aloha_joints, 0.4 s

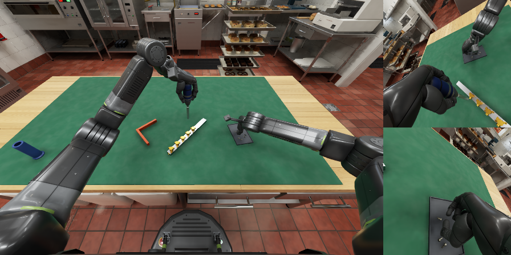R joints 73 48 -91 96 34 -64 82, 564 -266 23, 4 -1 -100, 95 -30 4, 1, tips 18 35 107, 19 59 108, 6 43 74, -9 40 66, -21 39 60. L joints 72 13 -39 82 63 -90 -11, 561 17 251, 1 0 -100, -50 87 -1, 24, tips 19 -26 124, 23 -67 125, 5 -64 125, -10 -43 56, -22 -42 50. Torso joints 262. Base. Head 0 46. Camera 107 -1 588, 65 0 -76, 0 -100 0
[1.251, 0.231, -0.686, 1.425, 1.100, -1.571, -0.199, 0.25, 0.019, -0.026, 0.124, 0.023, -0.067, 0.125, 0.005, -0.064, 0.125, -0.010, -0.043, 0.056, -0.022, -0.042, 0.050, 1.278, 0.846, -1.587, 1.669, 0.595, -1.115, 1.425, 0.01, 0.018, 0.035, 0.107, 0.019, 0.059, 0.108, 0.006, 0.043, 0.074, -0.009, 0.040, 0.066, -0.021, 0.039, 0.060, 0.262, 0.000, 0.000, 0.000, 0.000, 0.797]

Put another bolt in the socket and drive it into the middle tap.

[1.253, 0.231, -0.686, 1.425, 1.101, -1.572, -0.198, 0.10, 0.019, -0.060, 0.111, 0.021, -0.050, 0.120, 0.006, -0.049, 0.118, -0.011, -0.043, 0.056, -0.022, -0.042, 0.050, 1.262, 0.823, -1.589, 1.645, 0.580, -1.107, 1.435, 0.01, 0.018, 0.035, 0.107, 0.018, 0.059, 0.108, 0.006, 0.043, 0.075, -0.009, 0.040, 0.065, -0.022, 0.039, 0.059, 0.262, 0.000, 0.000, 0.000, 0.000, 0.797]
